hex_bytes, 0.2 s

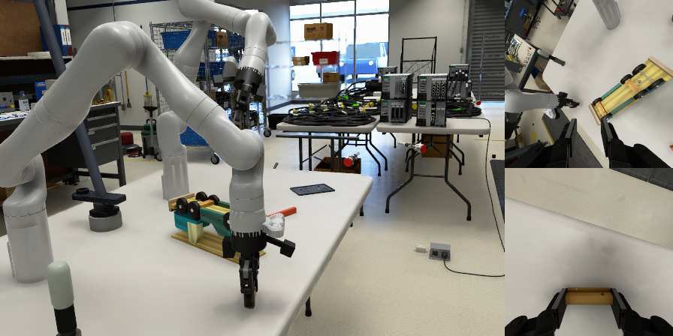R -23 483 875, 0 100 1, -11 1 -99, 57. L -47 159 1212, -26 77 -58, -20 55 81, 34. Camera 509, -1 24 97, 100 4 0

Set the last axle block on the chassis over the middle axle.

8007FF74080080080070380080080080080080099B
